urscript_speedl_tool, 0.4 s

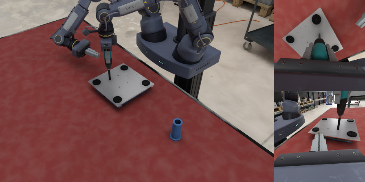R -209 776 1148, 89 16 -42, -43 0 -90, 2. L -132 697 1007, 0 100 0, -5 0 100, 35. Base. Camera 872, 0 67 74, 100 0 0

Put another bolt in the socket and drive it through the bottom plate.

speedl(in_tool([0.001, 0.001, 0.001, 0.00, 0.00, 0.00]), a=5) # right
rq_move(255) # right
speedl(in_tool([-0.002, 0.000, -0.013, 0.00, 0.00, 0.00]), a=5) # left
rq_move(252) # left
set_base([0.000, 0.000, 0.000])
